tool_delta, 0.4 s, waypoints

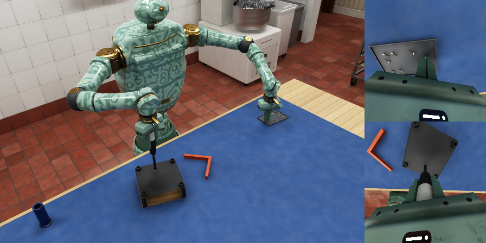R -160 784 941, 0 100 0, -62 0 -78, 30. L 423 993 1370, 0 100 0, -98 0 -17, 2. Base. Camera 1008, -3 59 81, 100 5 0

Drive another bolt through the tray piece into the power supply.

R500500505500500500470 L500500501500500500498 B500500500
